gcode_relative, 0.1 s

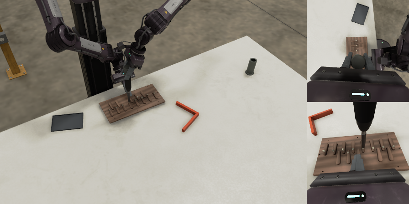R 359 9 36, 71 -3 -70, -4 -100 0, 0. L 398 -18 217, -8 -44 -90, -99 16 0, 34. Base. Camera 1350 -427 1148, -59 34 -74, 50 86 0

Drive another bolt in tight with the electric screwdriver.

T2 G91 G1 X0.8 Y0.6 Z-1.0 A0.0 B0.0 C0.0 S0.0
